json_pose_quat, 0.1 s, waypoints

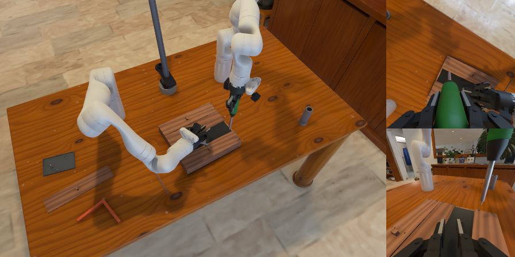R 432 4 885, -41 85 -32, 90 43 -2, 20. L 471 118 1052, 1 -2 -100, 50 -87 2, 38. Camera 1078 -391 1966, -51 27 -82, 45 89 1
{"right": {"position": [0.432, 0.004, 0.885], "rotation": [0.497, -0.439, -0.684, -0.304], "gripper": 0.020}, "left": {"position": [0.471, 0.118, 1.052], "rotation": [0.011, 0.966, 0.258, 0.001], "gripper": 0.038}}

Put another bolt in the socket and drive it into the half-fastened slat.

{"right": {"position": [0.489, -0.010, 0.878], "rotation": [0.373, -0.570, -0.664, -0.309], "gripper": 0.032}, "left": {"position": [0.503, 0.150, 1.013], "rotation": [0.014, 0.967, 0.254, 0.004], "gripper": 0.000}}
